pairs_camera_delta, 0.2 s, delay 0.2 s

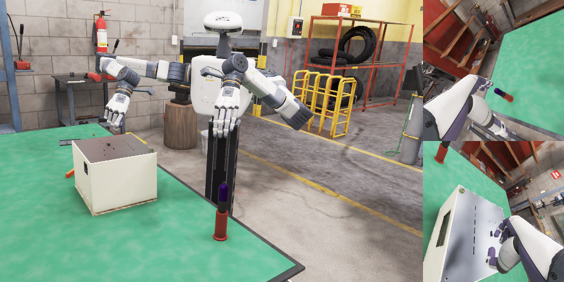R -373 -45 1331, -29 92 26, 6 29 -95, 14, tips 17 27 106, 17 67 108, 7 44 74, -10 40 66, -21 39 59. L 31 -42 1124, -5 94 33, 23 -31 92, 96, tips 15 12 123, 21 -106 124, 4 -106 125, -13 -107 122, -28 -104 102. Base. Camera 655, 5 -94 -32

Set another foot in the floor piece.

R: position x=-1 y=+1 z=+0 rotation rx=+0.1 ry=+0.0 rz=+0.0 grip=+1 thumb thumb_x=+0 thumb_y=+0 thumb_z=+0 index index_x=+0 index_y=-1 index_z=+0 middle middle_x=+0 middle_y=+0 middle_z=-1 ring ring_x=+0 ring_y=+0 ring_z=+0 little little_x=+0 little_y=+0 little_z=-1 | L: position x=-1 y=+0 z=+0 rotation rx=-0.1 ry=+0.0 rz=+0.0 | base forward=+14 left=+17 turn_left=-13.9
